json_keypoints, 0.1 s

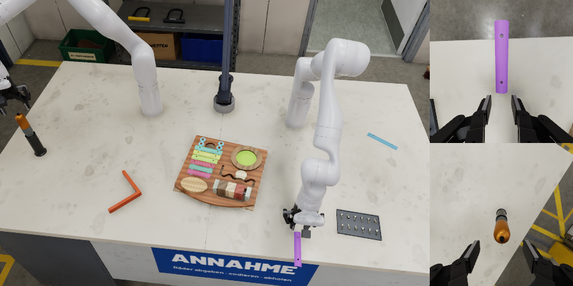R 359 -736 248, 0 0 -100, 45 -90 0, 70. L 608 314 42, 0 1 -100, -3 -100 -1, 34. Camera 1191 88 1103, -65 -7 -75, -11 99 0
{"right": {"points": [359.6, -735.6, 368.4, 339.3, -695.7, 248.3, 379.6, -776.6, 248.6]}, "left": {"points": [607.7, 312.9, 162.0, 606.9, 286.3, 41.8, 608.6, 340.7, 42.1]}}

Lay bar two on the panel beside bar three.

{"left": {"points": [641.3, 312.4, 162.7, 640.3, 284.6, 42.6, 642.1, 341.5, 42.8]}}
